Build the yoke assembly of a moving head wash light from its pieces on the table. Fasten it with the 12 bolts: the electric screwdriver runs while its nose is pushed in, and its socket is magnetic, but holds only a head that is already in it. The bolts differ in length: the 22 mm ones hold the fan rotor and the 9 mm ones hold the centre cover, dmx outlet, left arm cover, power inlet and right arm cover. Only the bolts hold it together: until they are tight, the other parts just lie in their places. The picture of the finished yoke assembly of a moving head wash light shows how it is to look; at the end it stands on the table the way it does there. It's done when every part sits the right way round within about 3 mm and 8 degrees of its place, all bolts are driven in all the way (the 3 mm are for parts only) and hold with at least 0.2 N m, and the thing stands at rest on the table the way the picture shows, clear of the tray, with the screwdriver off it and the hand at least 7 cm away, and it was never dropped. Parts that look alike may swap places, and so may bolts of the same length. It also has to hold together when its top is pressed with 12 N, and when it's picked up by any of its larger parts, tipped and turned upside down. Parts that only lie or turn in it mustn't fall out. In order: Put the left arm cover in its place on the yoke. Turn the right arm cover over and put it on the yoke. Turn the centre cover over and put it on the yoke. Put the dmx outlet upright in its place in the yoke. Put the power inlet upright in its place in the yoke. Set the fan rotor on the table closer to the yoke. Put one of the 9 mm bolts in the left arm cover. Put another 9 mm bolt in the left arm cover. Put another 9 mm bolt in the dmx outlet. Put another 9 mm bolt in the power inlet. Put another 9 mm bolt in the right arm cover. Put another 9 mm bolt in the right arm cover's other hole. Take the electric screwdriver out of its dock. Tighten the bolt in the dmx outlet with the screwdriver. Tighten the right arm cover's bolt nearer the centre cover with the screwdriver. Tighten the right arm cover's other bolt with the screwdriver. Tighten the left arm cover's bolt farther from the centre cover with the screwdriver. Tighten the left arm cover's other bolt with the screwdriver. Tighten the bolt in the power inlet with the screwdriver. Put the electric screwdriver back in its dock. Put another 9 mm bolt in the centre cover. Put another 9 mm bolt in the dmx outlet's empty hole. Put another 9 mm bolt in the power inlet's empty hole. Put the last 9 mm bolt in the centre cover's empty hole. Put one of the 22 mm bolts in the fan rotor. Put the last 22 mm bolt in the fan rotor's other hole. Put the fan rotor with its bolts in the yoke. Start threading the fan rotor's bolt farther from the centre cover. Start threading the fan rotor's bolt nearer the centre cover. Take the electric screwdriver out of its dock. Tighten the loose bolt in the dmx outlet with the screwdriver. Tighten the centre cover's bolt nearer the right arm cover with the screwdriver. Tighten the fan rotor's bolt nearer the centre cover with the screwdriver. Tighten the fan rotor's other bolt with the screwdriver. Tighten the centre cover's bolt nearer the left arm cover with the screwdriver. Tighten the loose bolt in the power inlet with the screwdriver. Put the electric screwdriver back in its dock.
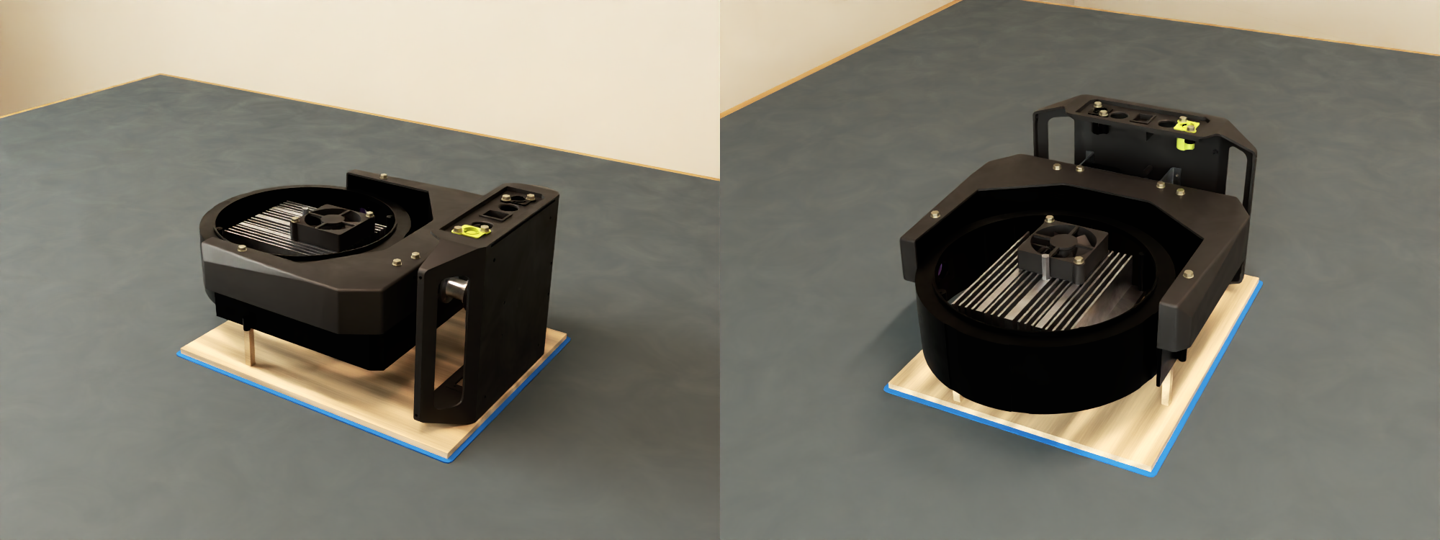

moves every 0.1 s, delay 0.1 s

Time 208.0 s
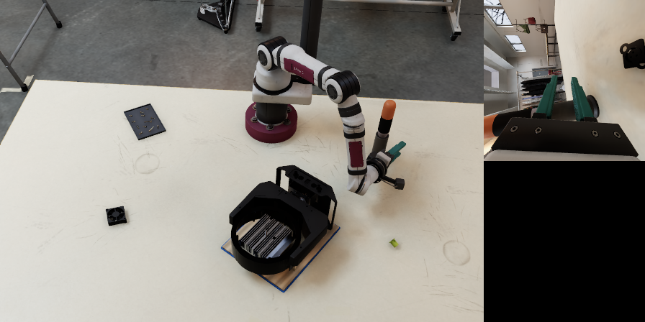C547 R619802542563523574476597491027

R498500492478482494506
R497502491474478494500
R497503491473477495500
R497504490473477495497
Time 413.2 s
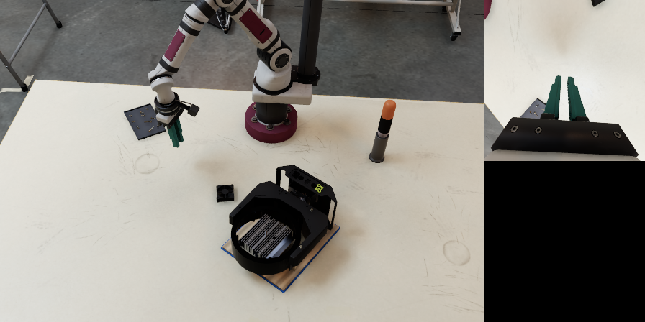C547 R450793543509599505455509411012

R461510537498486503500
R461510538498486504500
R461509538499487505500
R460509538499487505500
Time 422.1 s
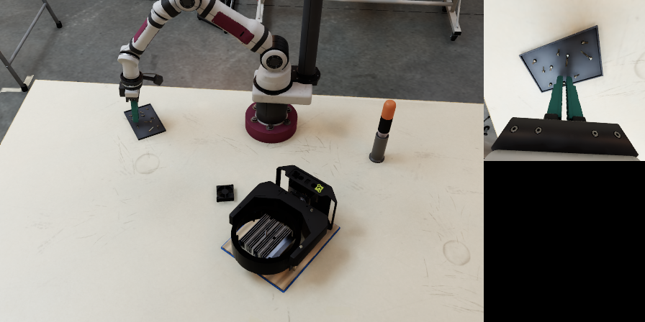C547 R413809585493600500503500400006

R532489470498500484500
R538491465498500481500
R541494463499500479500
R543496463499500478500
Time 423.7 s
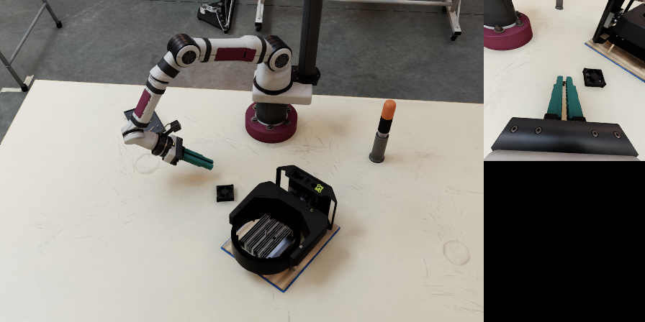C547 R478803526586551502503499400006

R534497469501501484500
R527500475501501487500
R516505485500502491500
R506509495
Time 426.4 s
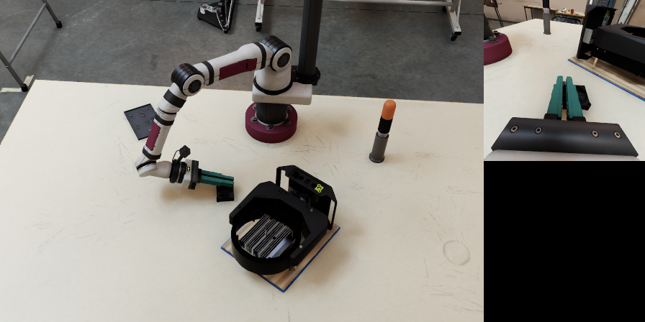C547 R492807513595530502502501400006

R500502500
hold
R500502500
hold
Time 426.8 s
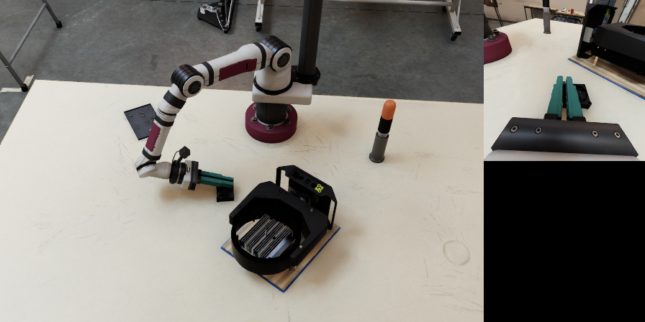C547 R492807513595530502502500400006

hold
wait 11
R500500500500500500514
R500500500500500500506
hold
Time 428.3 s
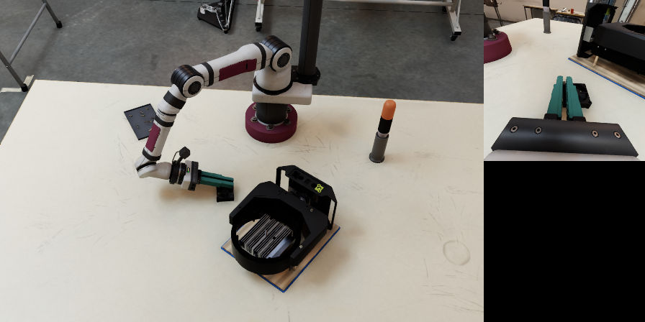C547 R492808513595530502502501400008

hold
hold
hold
R500499500
R500495500
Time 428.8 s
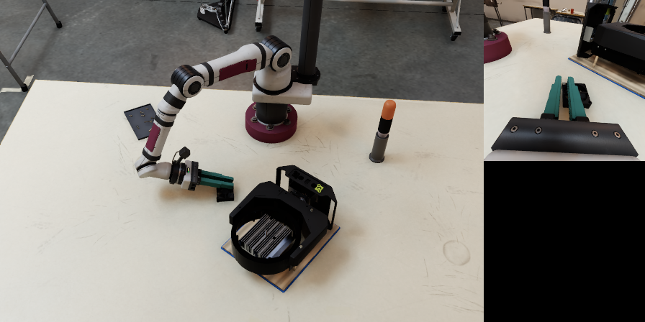C547 R492808513595530502502501400012

R500490500500499500500
R502489501494493503500
R504492502487485507500
R505496503482478510500
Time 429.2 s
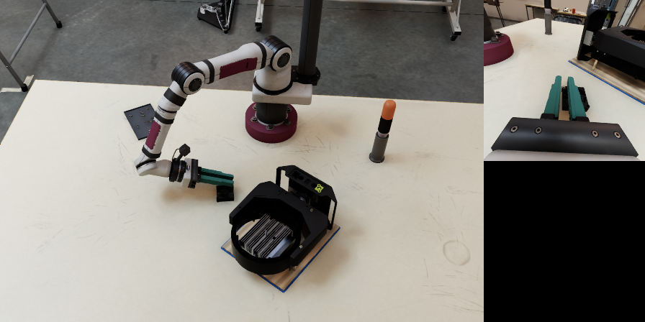C547 R492805514595531503503500400012

R505498503479474510500
R504499504479473509500
R503499503479473509500
R502499503479472508500
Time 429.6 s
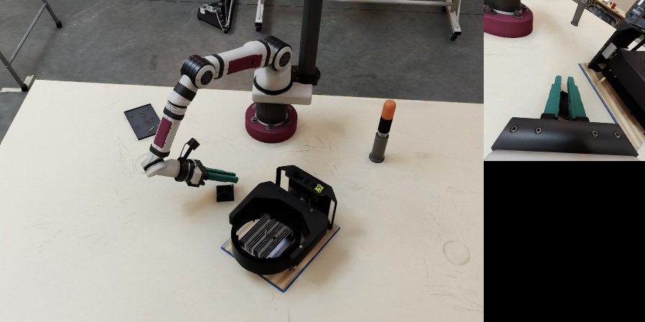C547 R495803515584549524541473413012

R501500502479471508500
R500500502480471507500
R499499501480471507500
R499500500480471507500
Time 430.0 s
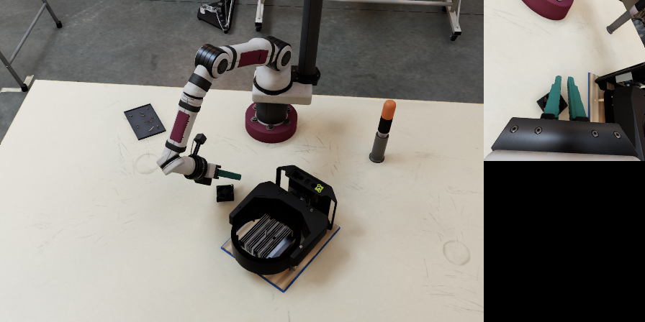C547 R496802516564567537575457449012

R499500499480470506500
R499500498480470506500
R498500497480470507500
R498500497481470507500
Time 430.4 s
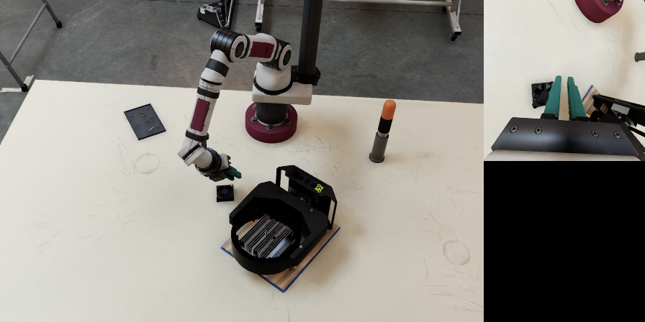C547 R496802517540584537590457500012

R499500497481470506500
R499500497481470506500
R499500496481470507500
R499499495481471508500
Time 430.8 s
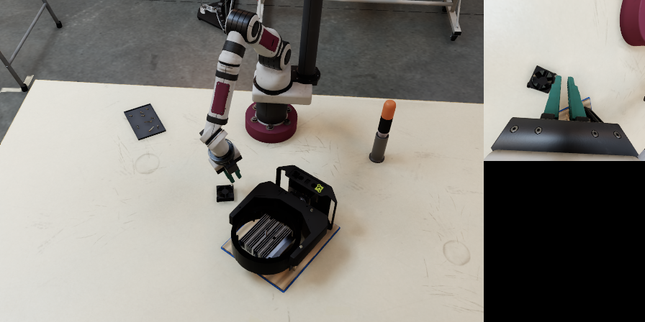C547 R496802516518596524582472550012

R499499495483472507500
R499500496487477506500
R500502497491484504500
R500502498495491502500
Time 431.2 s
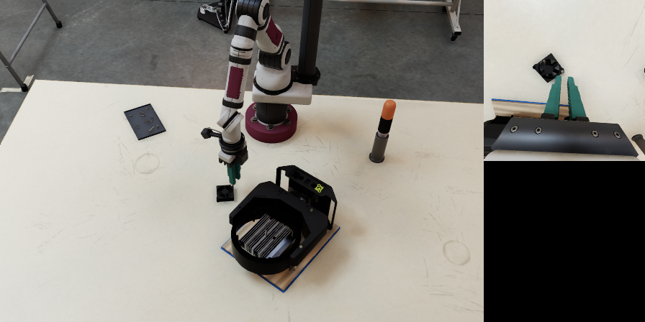C547 R496803515502600504556496583012

hold
hold
hold
hold
hold
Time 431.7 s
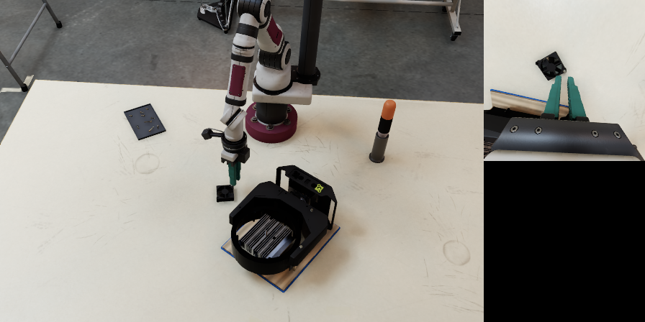C547 R496803515501600499549500587012

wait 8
R498502501
R495507503
R495510503
R496510502
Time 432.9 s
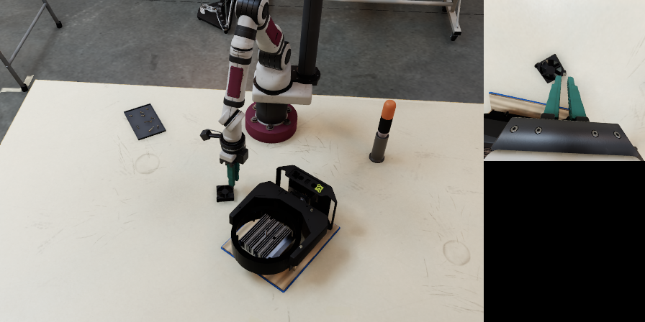C547 R494805515501600499549500587012

R497508502500500501500
R498506501
R500504500
hold
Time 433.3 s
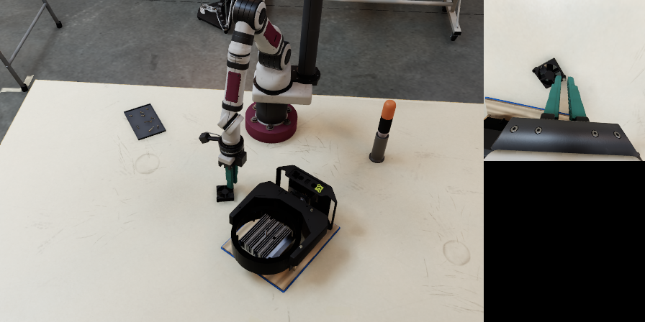C547 R493808516500600499549500587012

hold
hold
R500500500500500500488
hold
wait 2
